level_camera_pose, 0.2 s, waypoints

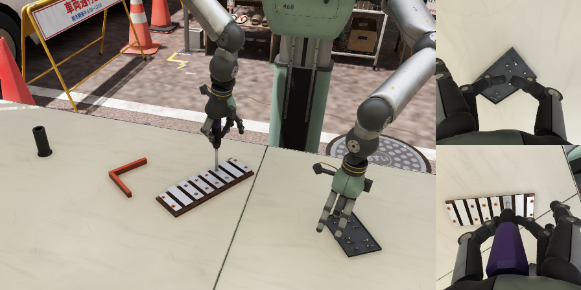R 3 656 1035, -7 99 12, 76 -3 65, 21, tips 0 -21 144, 23 77 145, 0 18 145, -23 78 145. L 333 758 814, -5 100 3, 51 0 86, 6, tips 0 12 128, 23 -103 129, 0 -11 131, -23 -101 131. Base. Camera 808, 0 56 83, 100 -1 0
R501664509493599512576497565021t500500500i500500500m500500500r500500500 L583690454495600503551500586006t500500500i500500500m500500500r500500500 B500500500

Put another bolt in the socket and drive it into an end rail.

R501665509494599512576497565006t500524489m500465480 Lm500501500r500498498
